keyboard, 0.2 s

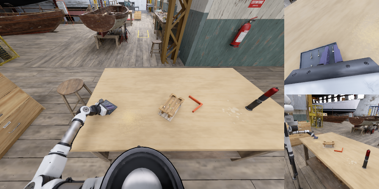R -253 639 472, 52 59 62, 77 0 -64, 15. Base. Head 0 46. Camera 670, 0 72 69, 100 0 0

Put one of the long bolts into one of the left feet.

> d1 f6 s1 q1 x4
